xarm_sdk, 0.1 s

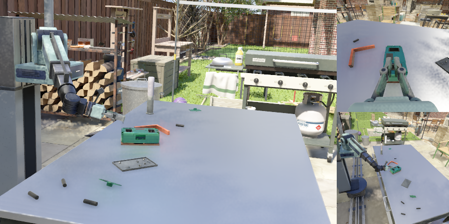R 589 -362 112, 92 31 -25, 34 -94 6, 6. Base. Camera 1145 -2028 555, -20 95 -23, 98 21 5
arm.set_servo_cartesian([589.5, -362.2, 112.4, 167.6, -75.0, 31.6])
arm.set_gripper_position(53)
base.move(0.0, 0.0, 0.0)

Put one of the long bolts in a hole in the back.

arm.set_servo_cartesian([579.3, -342.5, 101.4, 160.6, -80.4, 38.0])
arm.set_gripper_position(0)
base.move(0.0, 0.2, 0.0)
